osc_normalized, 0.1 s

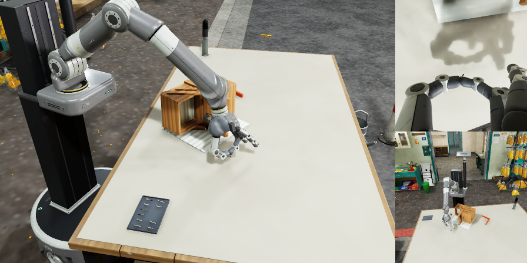R 756 71 40, 25 2 -97, 42 90 13, 0, tips 0 -13 158, 30 107 170, 0 8 159, -30 108 170. Base. Camera 1168 -934 855, -40 73 -55, 88 48 0

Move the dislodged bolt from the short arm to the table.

[-0.021, 0.025, 0.076, -0.016, 0.014, 0.000, 1.00, 0.000, 0.000, 0.000, 0.000, 0.007, -0.003, 0.000, 0.000, 0.000, 0.000, 0.009, -0.006, 0.000, 0.000, 0.000]
